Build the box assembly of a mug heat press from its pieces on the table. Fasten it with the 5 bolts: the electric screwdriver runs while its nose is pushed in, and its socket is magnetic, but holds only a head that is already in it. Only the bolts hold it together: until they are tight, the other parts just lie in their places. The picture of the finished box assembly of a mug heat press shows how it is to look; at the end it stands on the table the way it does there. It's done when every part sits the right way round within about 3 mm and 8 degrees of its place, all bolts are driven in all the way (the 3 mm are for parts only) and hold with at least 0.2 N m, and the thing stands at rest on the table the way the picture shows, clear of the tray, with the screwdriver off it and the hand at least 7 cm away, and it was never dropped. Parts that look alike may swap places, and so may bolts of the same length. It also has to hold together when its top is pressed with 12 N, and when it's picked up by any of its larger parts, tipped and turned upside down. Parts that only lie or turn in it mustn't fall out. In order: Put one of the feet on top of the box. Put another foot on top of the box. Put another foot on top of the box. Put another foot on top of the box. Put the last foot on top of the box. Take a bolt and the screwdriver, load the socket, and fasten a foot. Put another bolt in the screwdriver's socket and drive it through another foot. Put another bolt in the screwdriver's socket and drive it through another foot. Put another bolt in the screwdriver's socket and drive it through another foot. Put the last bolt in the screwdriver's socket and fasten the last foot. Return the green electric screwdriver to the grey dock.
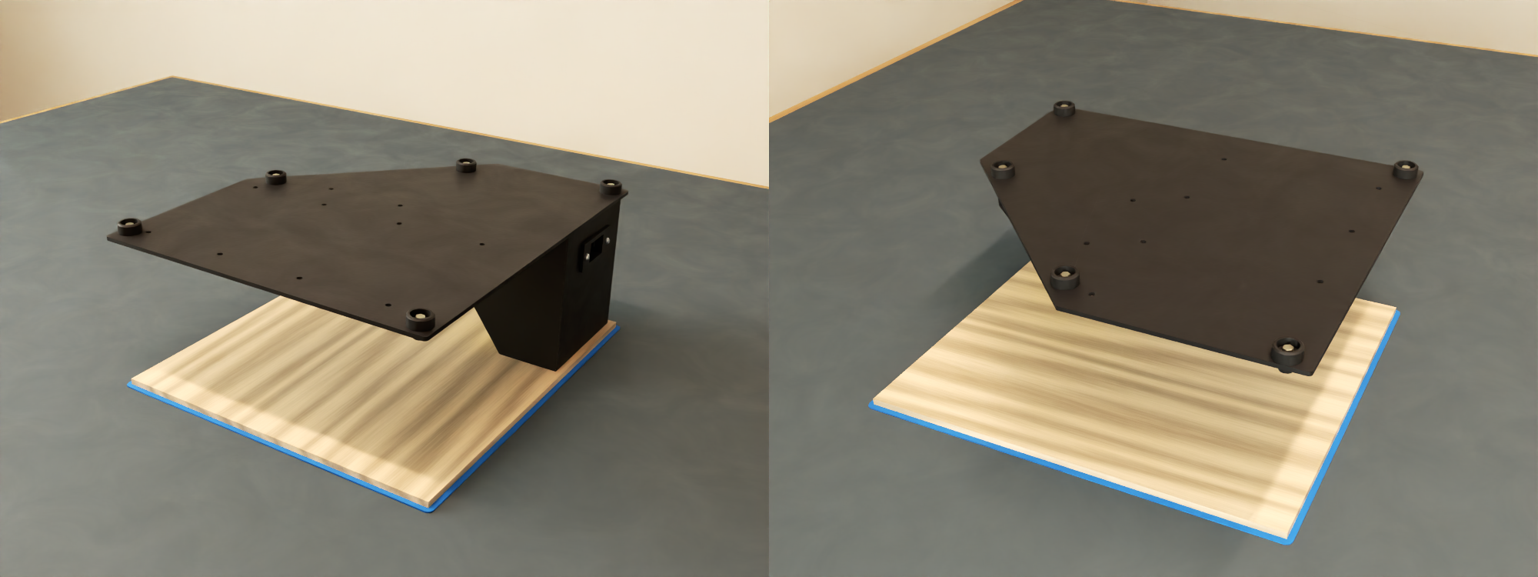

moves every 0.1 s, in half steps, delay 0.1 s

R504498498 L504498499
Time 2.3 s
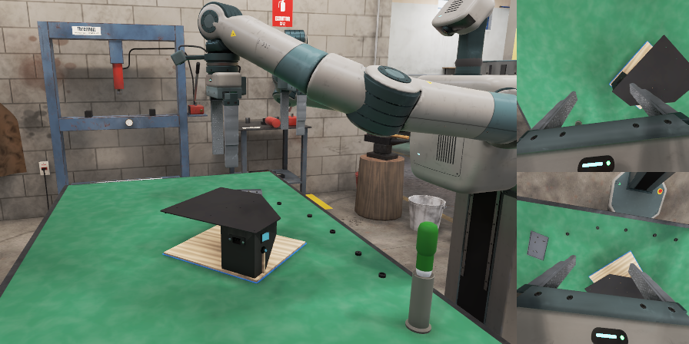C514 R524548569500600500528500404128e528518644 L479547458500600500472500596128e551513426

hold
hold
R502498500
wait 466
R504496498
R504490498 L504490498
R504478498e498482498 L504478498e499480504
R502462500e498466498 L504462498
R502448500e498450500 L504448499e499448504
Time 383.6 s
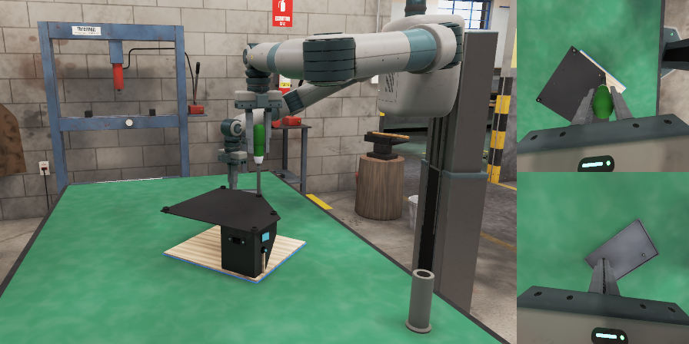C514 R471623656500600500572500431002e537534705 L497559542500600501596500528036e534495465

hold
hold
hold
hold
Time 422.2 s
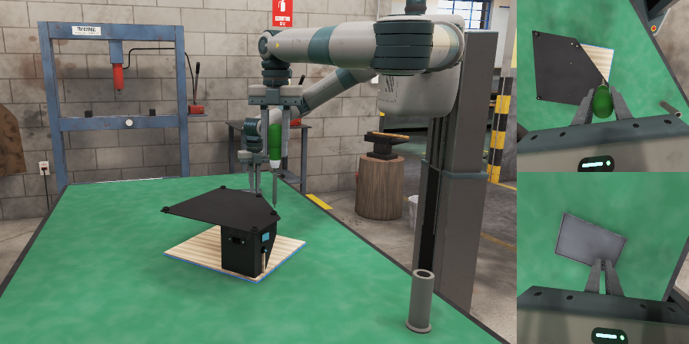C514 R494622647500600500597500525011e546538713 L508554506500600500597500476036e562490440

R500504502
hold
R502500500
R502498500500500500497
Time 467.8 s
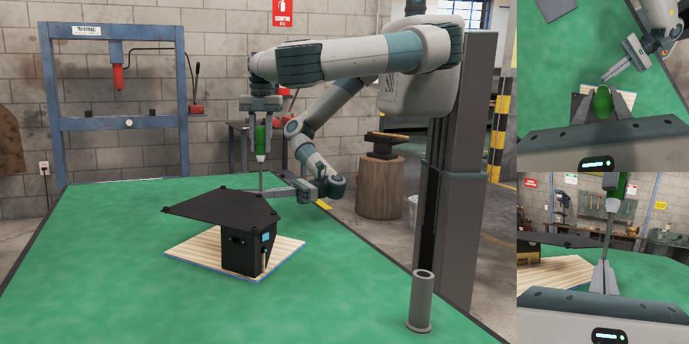C514 R498599568404502472472500596001e540561659 L499563568500600500597500476036e521497487

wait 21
R502498500500500500515
hold
hold
hold
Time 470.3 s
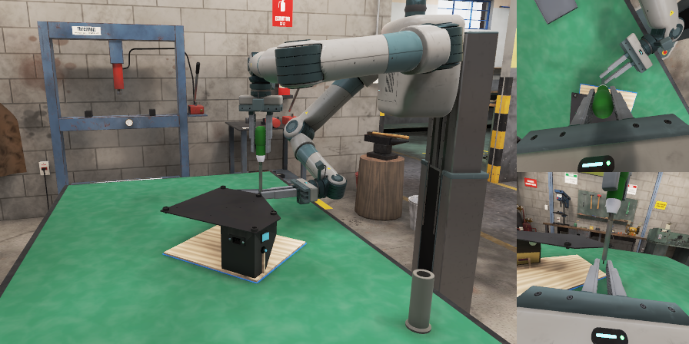C514 R498599568404502472472500596016e540560659 L499564568500600500597500476036e521497487

R504498503 L502494500
R519504510e511512511 L504482499
R535508518500500498500e527524525 L503466494
R542504527504500485500e530522548 L502450469
R539492535508500471500 L501440443
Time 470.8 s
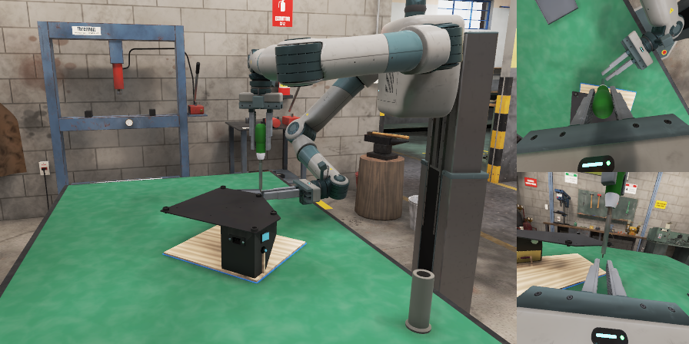C514 R502600569404503472472500596016e542562661 L499561568500600500597500476036e521496486

R529482537511500460500 L500442421
R519478534513500458500 L499448413
R512476531513500458500 L498456409
R508476531513500458500 L498460407
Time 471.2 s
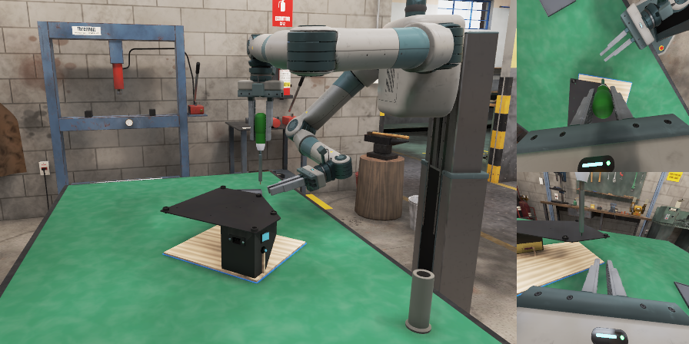C514 R507597575408527473472500596016e542561670 L499551554500600500597501476036e527490476

R508476529512500456500 L500464405
R506478529512500456520e463450525 L500466405
R508480527512500456500 L500470403
R506484529513500458500 L495476402e555486438
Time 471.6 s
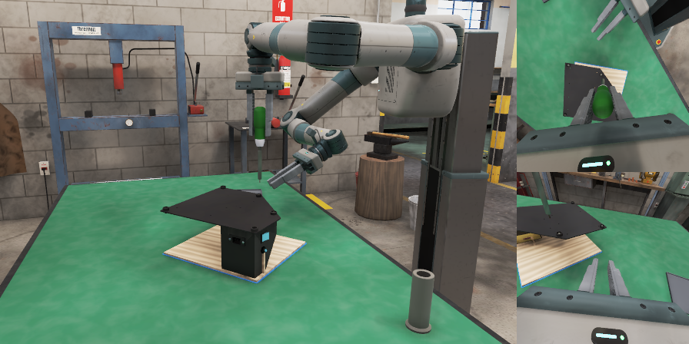C514 R507593581419553476472500596036e537554676 L498545537500600501597500476036e535487463

R506488531512500456500 L495482400
R506492531512500456500 L497486402
R508496533512500456500 L499492401
R508500533512500456500 L499494401
